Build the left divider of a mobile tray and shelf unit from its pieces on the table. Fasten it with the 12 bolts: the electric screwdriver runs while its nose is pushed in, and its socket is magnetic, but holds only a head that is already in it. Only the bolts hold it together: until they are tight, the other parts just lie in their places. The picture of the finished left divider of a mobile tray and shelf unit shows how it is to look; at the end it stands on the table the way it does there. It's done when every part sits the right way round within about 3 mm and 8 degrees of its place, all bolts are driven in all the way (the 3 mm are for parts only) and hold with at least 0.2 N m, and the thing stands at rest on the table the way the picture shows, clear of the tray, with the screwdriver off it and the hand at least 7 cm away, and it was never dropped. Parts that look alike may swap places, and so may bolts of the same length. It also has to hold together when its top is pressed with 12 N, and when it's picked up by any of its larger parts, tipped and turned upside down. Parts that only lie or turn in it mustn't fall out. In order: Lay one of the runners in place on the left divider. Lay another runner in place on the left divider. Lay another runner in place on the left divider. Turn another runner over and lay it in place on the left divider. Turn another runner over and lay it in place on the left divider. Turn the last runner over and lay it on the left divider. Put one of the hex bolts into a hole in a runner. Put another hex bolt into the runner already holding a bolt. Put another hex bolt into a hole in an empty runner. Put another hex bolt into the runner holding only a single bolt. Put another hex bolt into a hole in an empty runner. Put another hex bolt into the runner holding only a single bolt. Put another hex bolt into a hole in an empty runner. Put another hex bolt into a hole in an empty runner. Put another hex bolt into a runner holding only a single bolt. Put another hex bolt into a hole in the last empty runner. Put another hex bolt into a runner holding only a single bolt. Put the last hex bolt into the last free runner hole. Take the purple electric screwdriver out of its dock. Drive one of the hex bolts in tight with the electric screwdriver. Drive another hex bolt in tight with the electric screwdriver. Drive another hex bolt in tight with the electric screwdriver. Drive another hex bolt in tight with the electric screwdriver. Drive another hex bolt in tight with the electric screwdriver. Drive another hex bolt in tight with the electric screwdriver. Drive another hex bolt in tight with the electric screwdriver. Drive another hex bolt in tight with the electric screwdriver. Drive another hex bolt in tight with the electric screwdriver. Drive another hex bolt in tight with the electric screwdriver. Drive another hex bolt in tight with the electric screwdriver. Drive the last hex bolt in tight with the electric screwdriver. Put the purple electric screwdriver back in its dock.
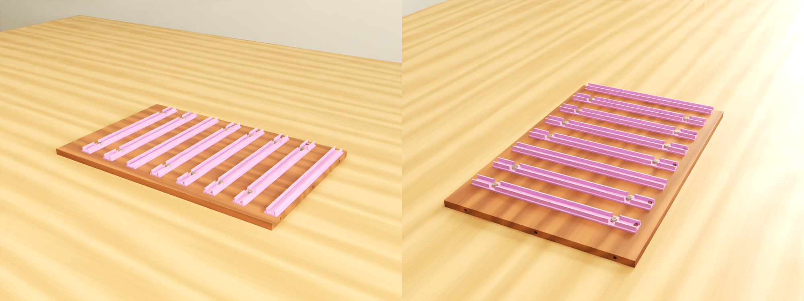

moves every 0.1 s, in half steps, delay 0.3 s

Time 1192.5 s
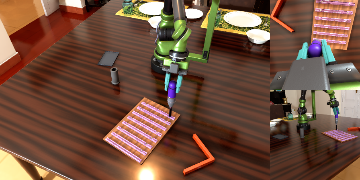C543 R533660420487594468407500537035e538575509

hold
hold
hold
hold
hold
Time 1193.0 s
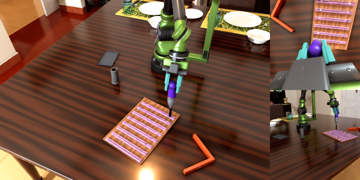C543 R533660420487594468407500537035e538575509

hold
hold
hold
hold
hold
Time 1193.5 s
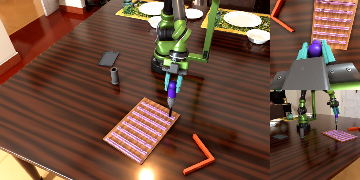C543 R533660420487594468407500537035e538575509

hold
hold
hold
hold
hold
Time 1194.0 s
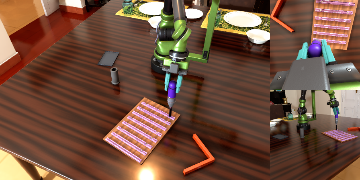C543 R533660420487594468407500537035e538575509

hold
hold
R500498498
R502500496
R502500500
